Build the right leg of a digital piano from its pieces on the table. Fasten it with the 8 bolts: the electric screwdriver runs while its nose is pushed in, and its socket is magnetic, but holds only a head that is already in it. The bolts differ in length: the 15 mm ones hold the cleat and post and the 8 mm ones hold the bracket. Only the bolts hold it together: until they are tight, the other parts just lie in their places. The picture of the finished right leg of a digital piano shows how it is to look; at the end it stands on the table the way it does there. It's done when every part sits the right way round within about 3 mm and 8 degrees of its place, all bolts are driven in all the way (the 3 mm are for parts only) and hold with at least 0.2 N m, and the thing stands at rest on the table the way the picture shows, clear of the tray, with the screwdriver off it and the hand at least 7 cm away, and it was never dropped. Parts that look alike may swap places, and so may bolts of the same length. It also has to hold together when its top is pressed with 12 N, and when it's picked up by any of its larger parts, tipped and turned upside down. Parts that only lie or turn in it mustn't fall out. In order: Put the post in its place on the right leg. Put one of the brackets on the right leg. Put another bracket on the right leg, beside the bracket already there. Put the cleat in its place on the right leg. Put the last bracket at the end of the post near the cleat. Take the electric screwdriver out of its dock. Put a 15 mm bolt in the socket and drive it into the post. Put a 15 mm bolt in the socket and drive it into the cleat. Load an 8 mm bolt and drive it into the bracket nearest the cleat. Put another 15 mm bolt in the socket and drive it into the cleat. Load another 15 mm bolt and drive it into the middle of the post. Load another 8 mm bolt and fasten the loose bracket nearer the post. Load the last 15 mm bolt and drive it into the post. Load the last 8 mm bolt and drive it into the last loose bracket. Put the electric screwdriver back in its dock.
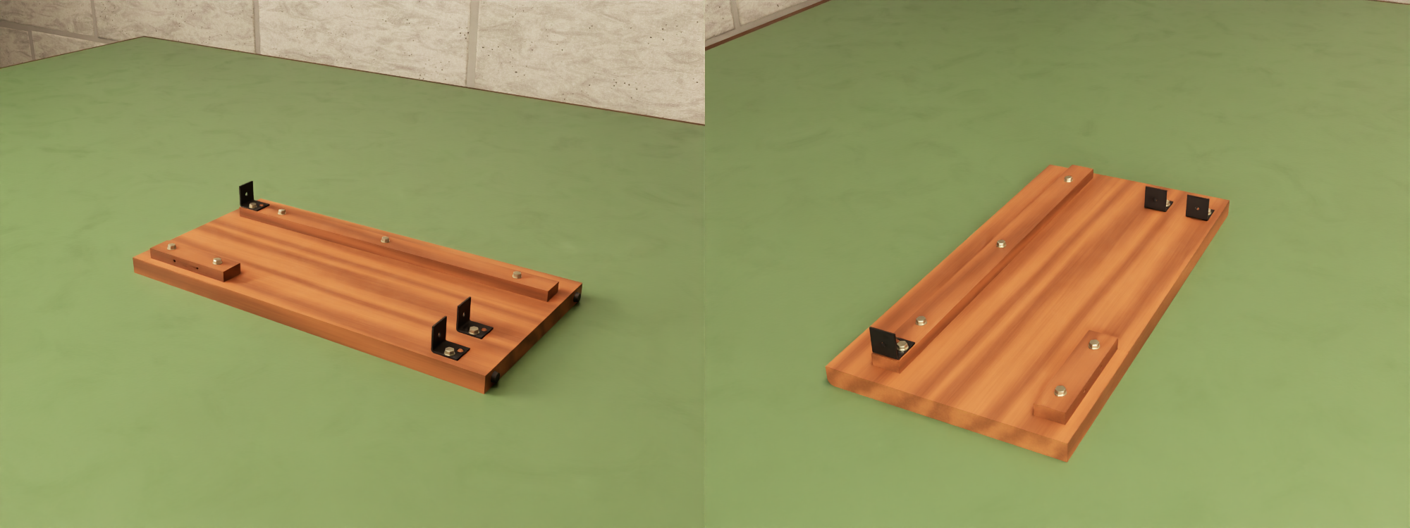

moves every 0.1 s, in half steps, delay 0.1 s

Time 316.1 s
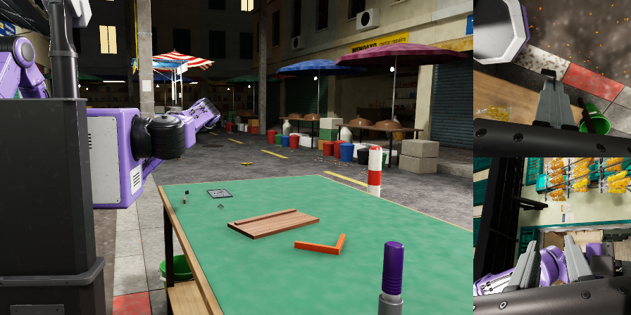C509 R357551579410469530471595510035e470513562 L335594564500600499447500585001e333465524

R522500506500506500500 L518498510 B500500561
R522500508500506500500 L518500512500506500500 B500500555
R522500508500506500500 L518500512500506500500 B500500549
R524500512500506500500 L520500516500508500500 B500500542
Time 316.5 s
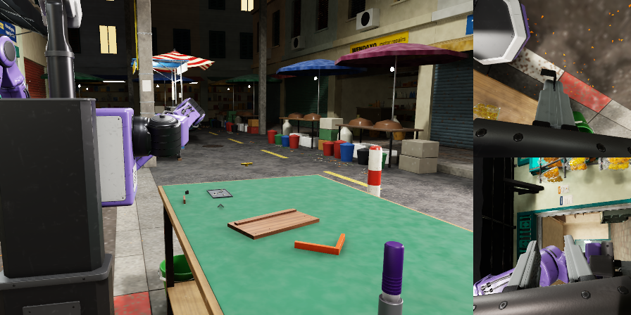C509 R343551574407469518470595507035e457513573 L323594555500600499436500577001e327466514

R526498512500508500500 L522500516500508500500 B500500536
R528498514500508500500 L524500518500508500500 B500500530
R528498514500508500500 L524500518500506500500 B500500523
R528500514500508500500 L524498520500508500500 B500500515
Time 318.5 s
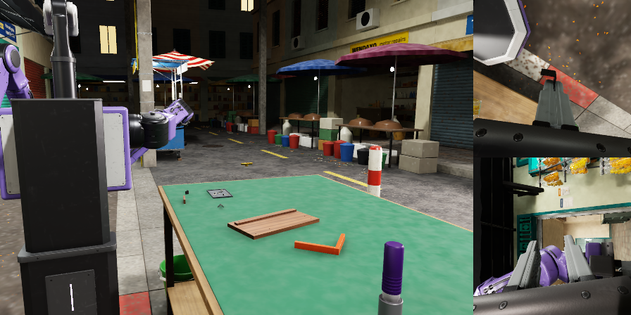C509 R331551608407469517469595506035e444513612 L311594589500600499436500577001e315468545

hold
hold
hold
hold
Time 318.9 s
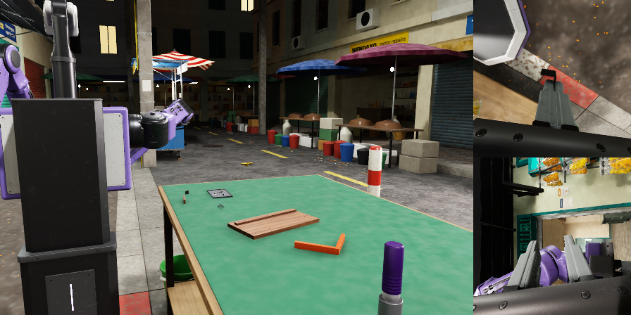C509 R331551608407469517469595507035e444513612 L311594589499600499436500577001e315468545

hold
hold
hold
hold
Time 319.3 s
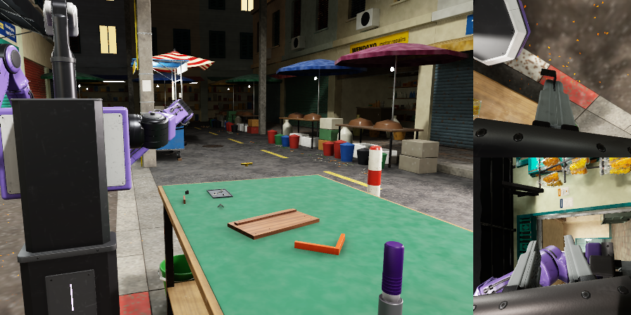C509 R331551608407469517469595506035e444513612 L311594589500600499436500577001e315468545

R504500502 L502500502 B500500493
R512500506500504500500 L510500508500504500500 B500500482
R528500512500508500500 L524500518500508500500 B500500468
R544500517500512500500 L538500525500512500500 B500500455
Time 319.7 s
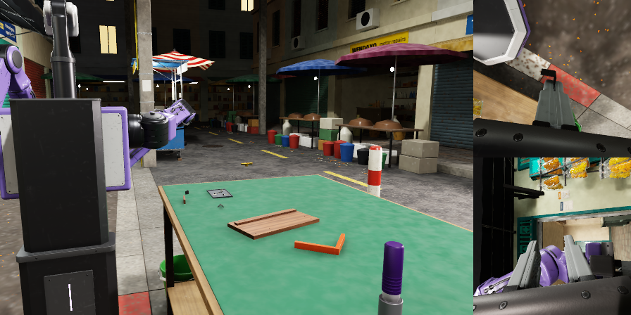C509 R335551610407469521470595508035e447513611 L314594592500600500440500580001e316468546

R554500519500514500500 L546498529500514500500 B500500443
R556500517500514500500 L548500527500514500500 B500500434
R552500511500512500500 L544498521500512500500 B500500428
R542500505500510500500 L538500515500510500500 B500500423
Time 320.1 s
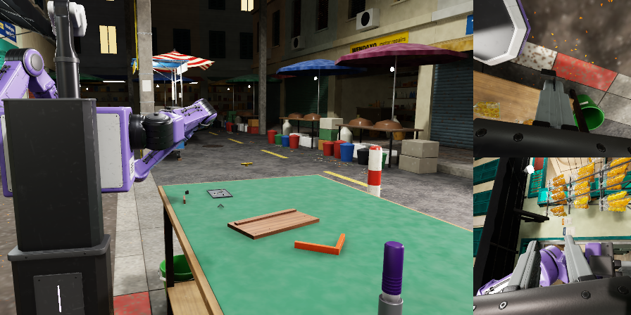C509 R362551618415469543473595515035e469513597 L338594606500600499461500592001e326469557

R534498503500508500500 L530498510500508500500 B500500420
R524498500500506500500 L524500506500506500500 B500500419
R516498500 L514500502 B500500421
R502500498 L504500500 B500500426
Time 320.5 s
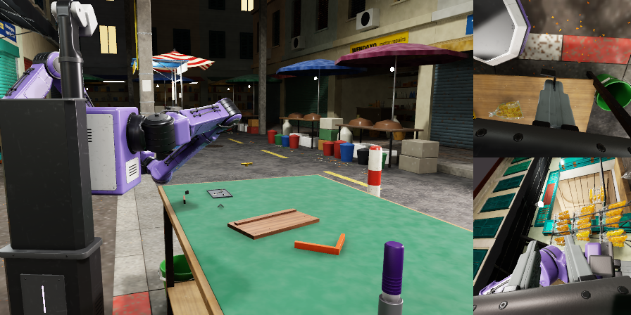C509 R394551619430469564478595521035e492513572 L367594613499600499487501599001e342471569

R490500500500498502500 L490500500502498500500 B500500433
R478500504500496500500 L480500500502496500500 B500500442
R468500508500492500500 L468500500500492500500 B500500453
R460500511500490500500 L460500501500490500500 B500500465
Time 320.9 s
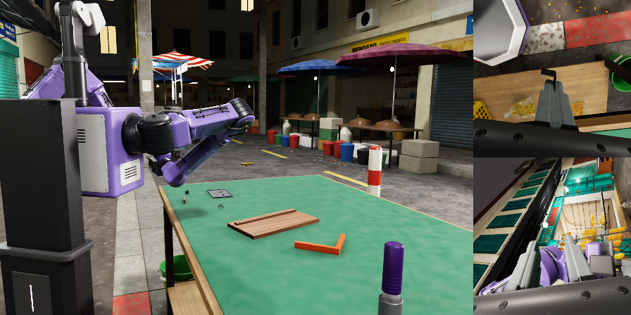C509 R413551615442469575481595525035e502513549 L386594614499600500505500600001e355471575

R452500513500488500500 L452500503500488498500 B500500478
R444500515500486500500 L446500503500486498500
R442498517500486500500 L444500503500486500500
R448500513500488500500 L450500501500488500500
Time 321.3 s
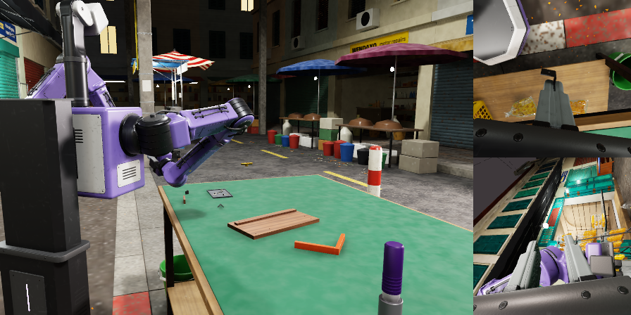C509 R410551616440469574481595525035e500513548 L383594614500600500502500600001e356469578

R464500509500492500500 L466500501500492500500
R482500504 L482498498500494500500
hold
hold
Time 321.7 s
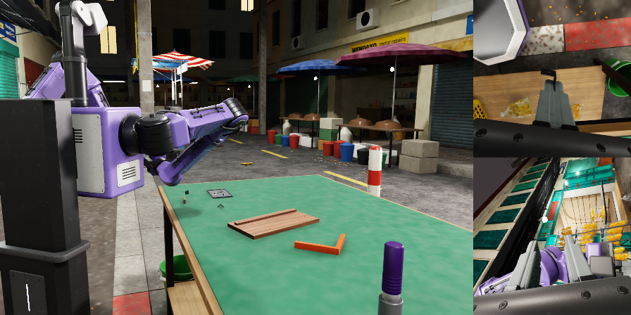C509 R406551617438469572480595524035e497513551 L379594614500600500498500600001e354468578

L498500500
hold
hold
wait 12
R502504496498500498493 L504498500498498498500
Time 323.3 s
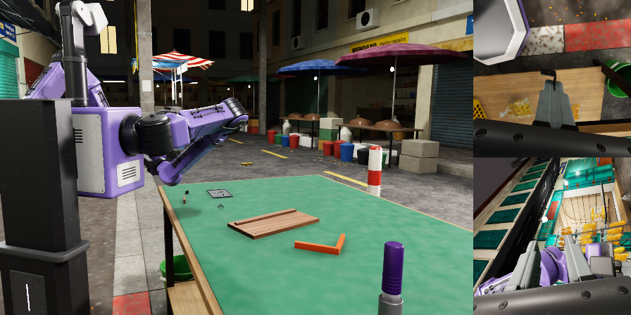C509 R406551617438469572480595524035e497513551 L379594614500600500497500600001e353468578

R508512490492500492500 L518496500496490496500
R520528478480500484500 L540494499490480492500
R537552463464498471500 L572488501480462486500
R553574447449498459500 L602482502470448480500
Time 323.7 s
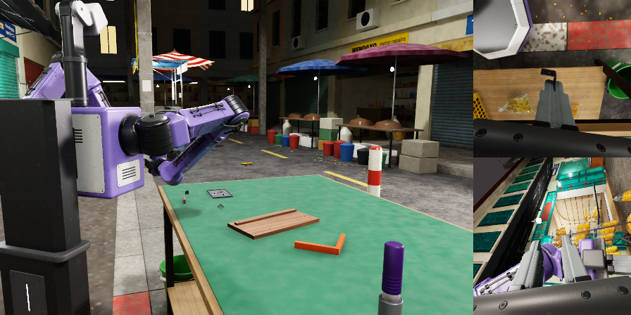C509 R407554615436477573485597518028e498511549 L382594614502600497491503600001e353468578

R569592437439496449500 L626476504460436479500
R573598433433498447500 L636472504454432481500
R563594443437498449500 L636472504452434483500
R541582461447500457500 L622476504456442487500
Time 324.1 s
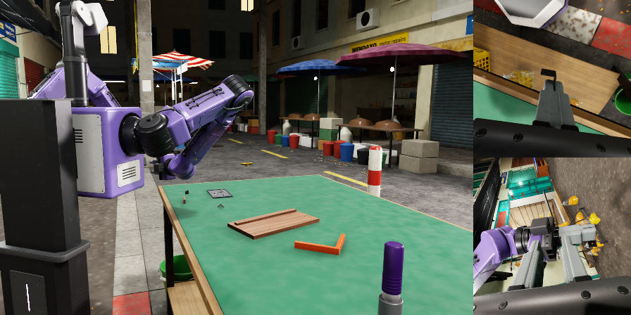C509 R418568605434519573512598485028e500495538 L402590615517596479459527587001e353473586

R512568492464500469500 L594482503466456491500
R490552514478500482500 L562488503476470494500
R478536522 L532494502
R478522518
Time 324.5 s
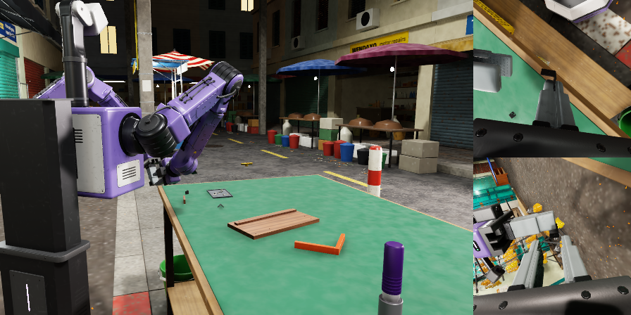C509 R420580604439544566528590466028e491485541 L418587615529589466441545567001e356481592

L504500498498498498500
hold
R498500500
hold
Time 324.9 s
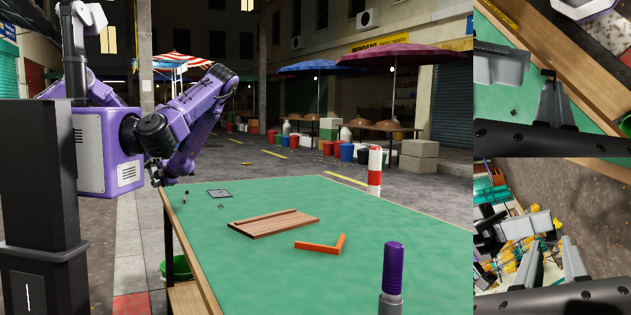C509 R418581605440545566529589465028e489486544 L418587615530589466440546566001e355481592

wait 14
R498502502
R494504508
R486508514498500498500
R476514522
